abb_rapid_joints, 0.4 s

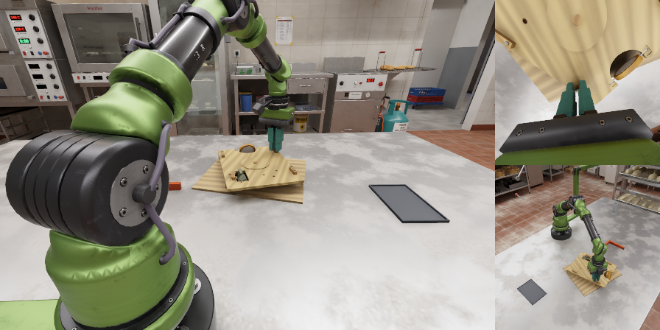R joints 21 52 -7 64 -16 76 -17, 503 -230 58, 0 -1 -100, 53 85 -1, 11. Camera -174 -122 314, 90 -2 -43, -3 -100 -1
MoveAbsJ [20.9,52.1,-6.5,63.7,-15.9,75.8,-16.8], vmax, fine, tool0;
g_MoveTo 11.0;

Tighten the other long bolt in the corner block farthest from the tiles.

MoveAbsJ [25.5,51.8,1.2,63.8,-22.3,75.5,-50.1], vmax, fine, tool0;
